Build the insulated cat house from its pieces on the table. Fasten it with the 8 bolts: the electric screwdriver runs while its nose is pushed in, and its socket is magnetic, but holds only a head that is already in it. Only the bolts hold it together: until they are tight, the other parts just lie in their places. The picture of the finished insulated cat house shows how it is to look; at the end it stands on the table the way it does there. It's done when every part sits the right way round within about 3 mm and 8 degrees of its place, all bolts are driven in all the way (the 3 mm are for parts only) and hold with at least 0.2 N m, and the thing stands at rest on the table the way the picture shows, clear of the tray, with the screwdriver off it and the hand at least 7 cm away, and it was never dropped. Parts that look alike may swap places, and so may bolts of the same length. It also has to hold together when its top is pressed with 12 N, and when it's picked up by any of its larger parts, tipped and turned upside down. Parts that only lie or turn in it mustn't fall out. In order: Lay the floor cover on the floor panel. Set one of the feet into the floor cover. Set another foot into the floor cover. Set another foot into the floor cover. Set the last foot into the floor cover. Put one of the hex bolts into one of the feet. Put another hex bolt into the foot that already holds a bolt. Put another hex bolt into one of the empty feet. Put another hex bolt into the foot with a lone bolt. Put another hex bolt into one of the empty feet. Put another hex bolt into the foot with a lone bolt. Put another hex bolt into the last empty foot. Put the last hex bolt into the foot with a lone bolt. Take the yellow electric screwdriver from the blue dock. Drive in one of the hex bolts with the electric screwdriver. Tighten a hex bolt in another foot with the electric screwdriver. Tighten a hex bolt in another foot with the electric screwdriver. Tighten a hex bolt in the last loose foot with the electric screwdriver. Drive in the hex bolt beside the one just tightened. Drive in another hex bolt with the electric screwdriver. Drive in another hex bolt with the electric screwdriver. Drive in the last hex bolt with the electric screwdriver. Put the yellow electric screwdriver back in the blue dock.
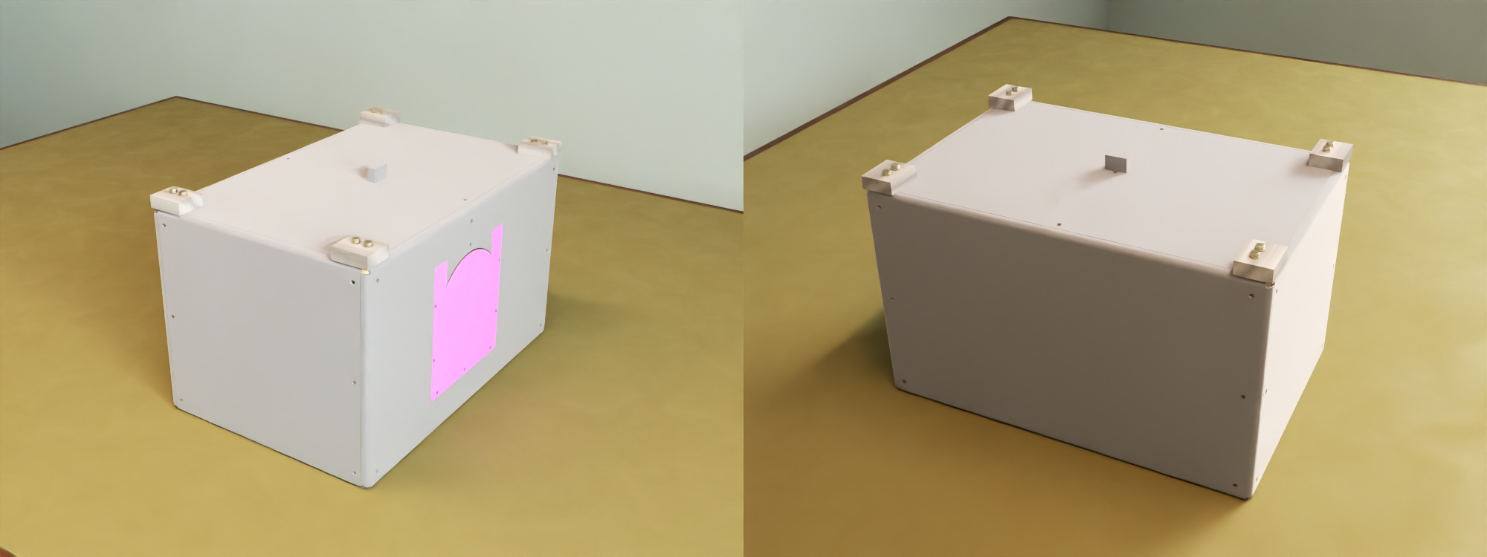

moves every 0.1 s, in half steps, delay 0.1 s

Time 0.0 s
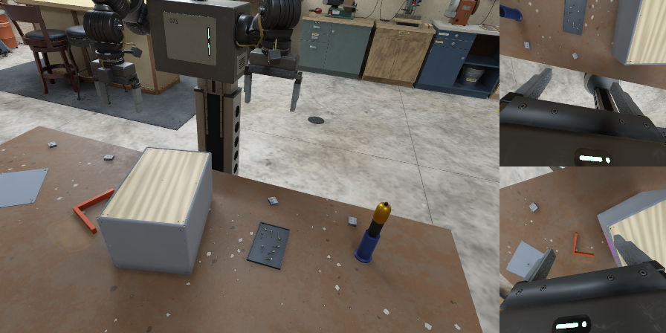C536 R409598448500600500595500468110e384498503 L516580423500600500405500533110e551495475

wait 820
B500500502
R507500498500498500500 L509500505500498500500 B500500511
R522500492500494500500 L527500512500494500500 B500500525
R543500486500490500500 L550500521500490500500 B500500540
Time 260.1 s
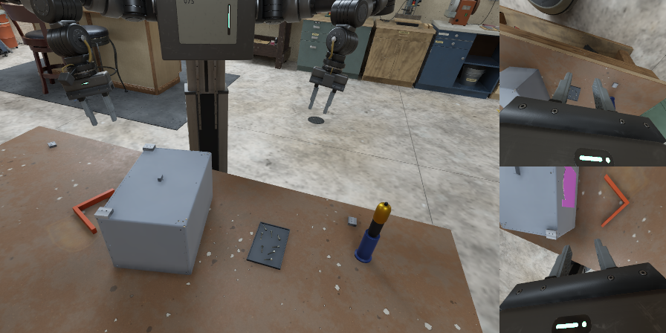C536 R399604438522597491405519473043e333523473 L560604471481597486594514469039e610525528

R497500513
hold
R502500501501500498500
hold
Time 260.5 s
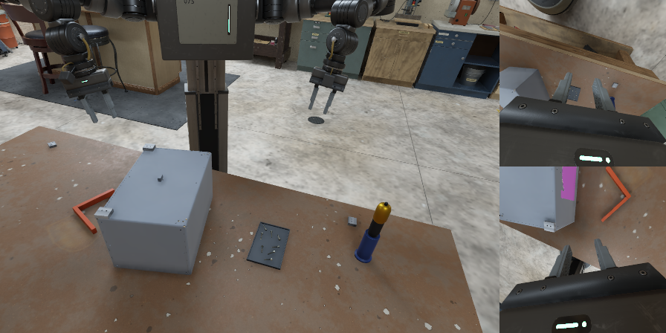C536 R399604439522597494406520472043e332523474 L561604471481597486594514469039e610525528

hold
hold
hold
hold
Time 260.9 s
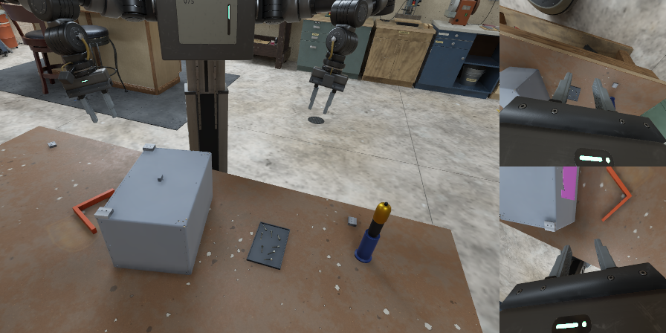C536 R399604440523597494406520473043e332523474 L560604471481597486594514469039e610525528

hold
R500500500 B500500503
R507500498500498500500 L505500507500498500500 B499500509
R519500493500496500500 L514500514500496500500 B499500519
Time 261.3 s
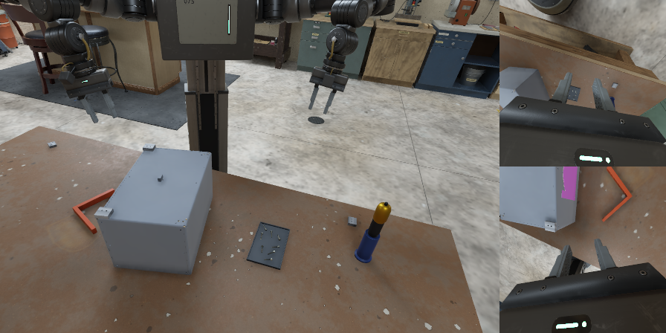C536 R400604439523597494406520471043e333523473 L561604472482597486594513470039e610525530

R533498488500494500500 L525500526500494500500 B498500529
R543498486499492502500 L532500534500492500500 B497500538
R544498487499492502500 L532502537500490500500 B497500546
R542498491500492500500e538488477 L525500536500492500500 B497500554
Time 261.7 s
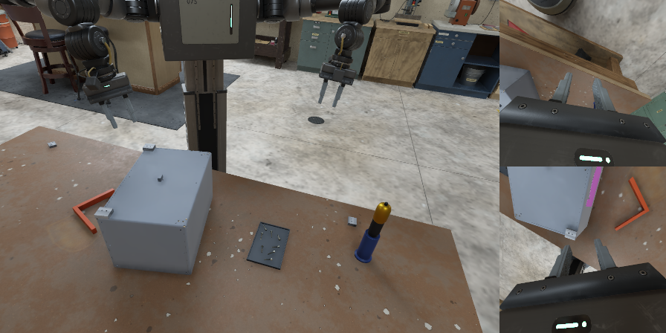C536 R422604432523597497412520457043e351522457 L576604492484597483598513485039e616527556

R538500492500492500500 L522500534500492500500 B496500562
R536500494500492500500 L517500533500492500500 B495500568
R533500498500492500500 L516500531500494500500 B494500573
R528498500 L513498529500494500500 B494500577
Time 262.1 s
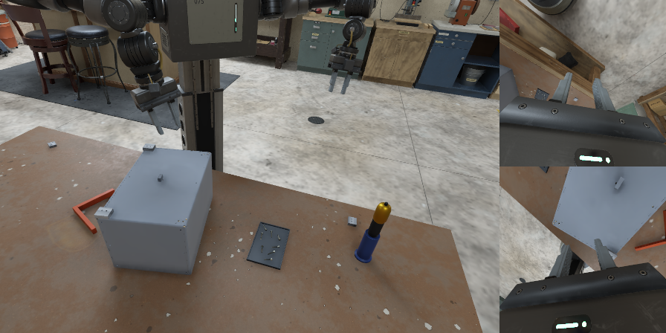C536 R457604430523597504426520436043e383520437 L591604525489597480599513510039e615528598

R524498502498496499500 L508498525 B494500580
R519498503498496499500 L503500518500496500500 B495500581
R512500502 L500500513 B494500583
R507500501500498500500 L501500508500498500500 B494500582
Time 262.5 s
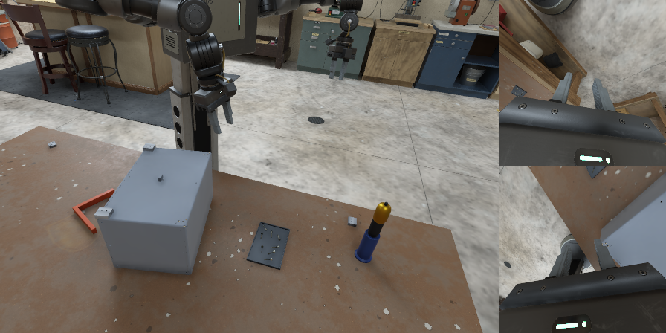C536 R494604437521597509445520419043e420520426 L598604565495597477592514536039e602529641

B494500582
R499498502 B495500580
R493498499500502500500 L499498494 B495500575
R488500493 L500498484500502500500 B495500572
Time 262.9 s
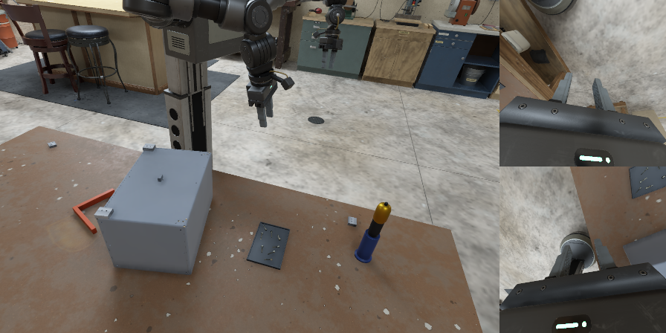C536 R524604452518597514466520408043e455520423 L595604601500597476581514557039e581530676

R482500487500504500500 L499500479500504500500 B495500565
R476500485500506500500 L502500476500506500500 B496500558
R473500483500506500500 L506498471500506500500 B496500550
R473500480500506500500 L508498465500506500500 B497500542
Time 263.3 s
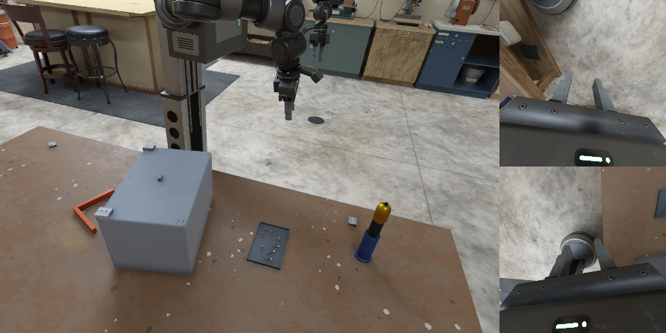C536 R539604465516597517480520404043e476521425 L588604622503597477572514568039e563528694

R471502476500508500500 L511500462500508500500 B497500533
R468502473500508500500 L513500459500508500500 B498500524
R466500472500508500500 L512500458500508500500e528484463 B499500515
R465500471500508500500 L512498458501508498500 B501500506
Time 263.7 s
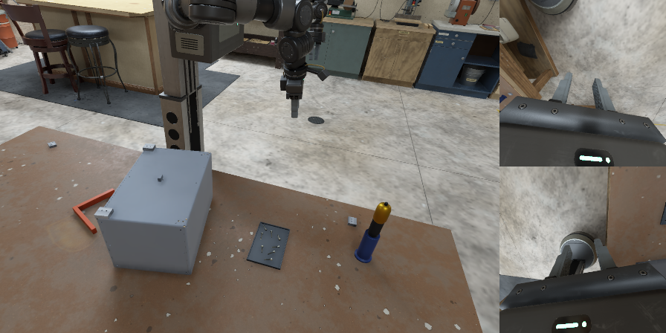C536 R541604467516597517482519404043e479522424 L586604625504597477571514569039e559526696

R468500473500508500500 L513498459501508498500 B510500500
R474502478500506500500 L510500466500508500500 B524500498
R489502485502504501500 L514502477 B539500498
R502506491 L516506487 B550500498
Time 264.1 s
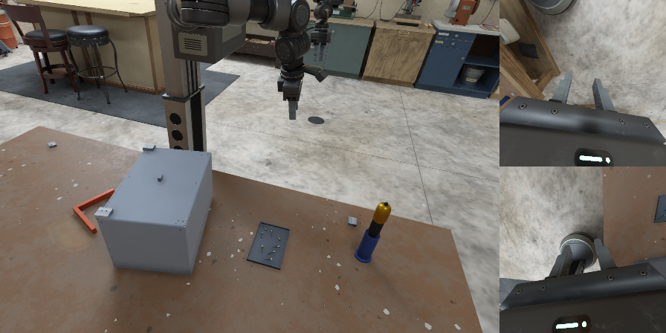C536 R543604460517597516478520405043e482523419 L596603616504597477574513566039e572525687

R507504495500502503500 L514506493 B555500498
B554500498
L496498499500502500500 B547500498
B536500499
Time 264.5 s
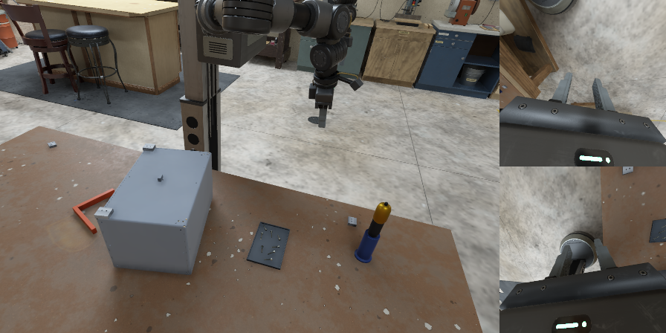C536 R566605452516597516476520405043e502523411 L620605608502597477574514566039e594525679

R493496502 L492496504 B520500500
R495496503 B507500499
R492496504500500497500 L493496502 B500500495
R486496498500502497500 L495496493 B499500490
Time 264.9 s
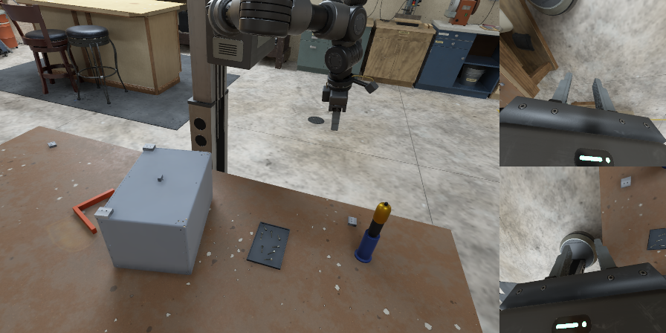C536 R569604450517597516476520405043e505523409 L624604605502597477575514565039e600525676

R483500489e481496495 L503498481500502500500 B500500483
R484502482500504500500 L510500472500506500500 B501500477
R480504481500506500500 L511502468500506500500 B501500470
R473502483500508500500 L504502470500506500500 B501500464
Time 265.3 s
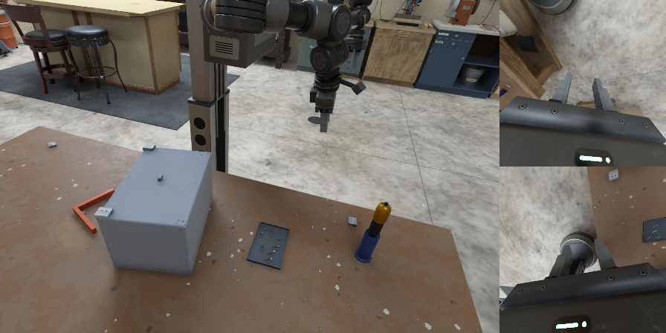C536 R557604442519597514467520408043e490523407 L628604591500597476581514557039e609524664

R469498487500506500500 L500498472501506498500 B501499458
R471498488500506500500 L499496473501506498500 B501499453
R473500488500506500500 L502498473500506500500 B501499447
R476500488 L502500473500506500500 B502499443
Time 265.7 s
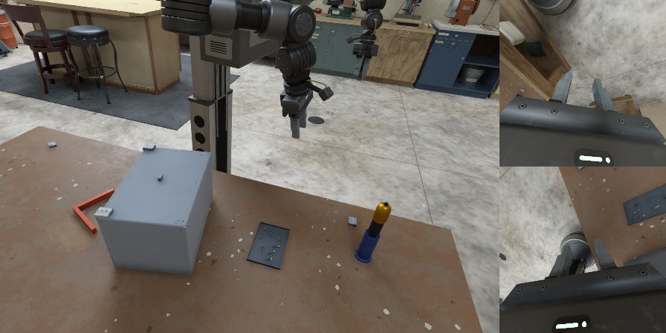C536 R534604431521597510450520415043e462525408 L629604565496597477590513542039e624523640

R478500492500504500500 L501500474500504500500 B502499437
R477500494500504500500 L498500475500504500500 B502499433
R475500495500506500500 L495500478500504500500 B502499430
R478500498 L493498481500504500500 B502499427
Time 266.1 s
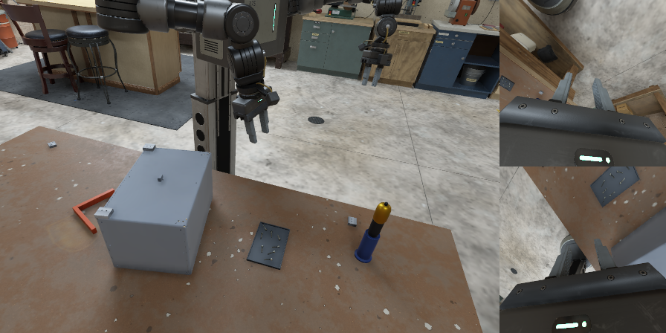C536 R502604423523597505432520429043e426526417 L626604531491597479597514520039e637523605

R483500499500504500500 L494498485500504500500 B502499423
R484500500 L496500486 B503499420
R486498501500502500500 L495500488498502499500 B503499419
R487498503500502500500 L495500488498502499500 B502499418
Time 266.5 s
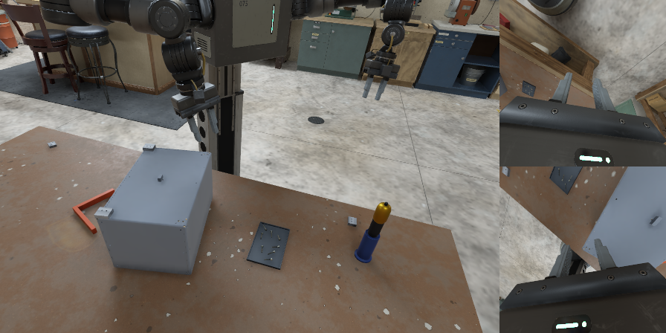C536 R466604423524597500417520449043e391527436 L614604496486597482599513495039e642523565

R489500504 L494500492500502500500 B502499415
R489500504500502500500 L494498495500502500500 B502499413
R492500504 L494498495500502500500 B502499414
B502499414
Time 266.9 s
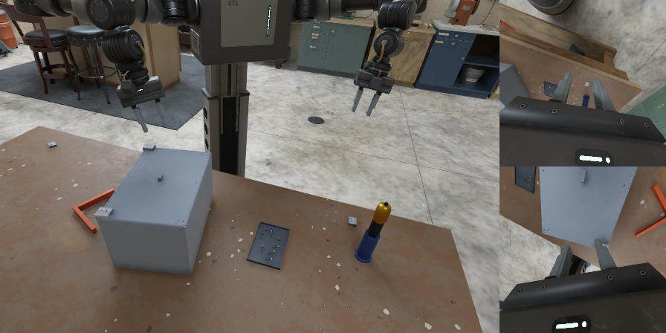C536 R429604433523597493406520473043e360528465 L591604464481597486594514468039e637523523

B502499414
B502499415
R501498498 L503500503 B502499417
R503500497 L505498504 B502499419
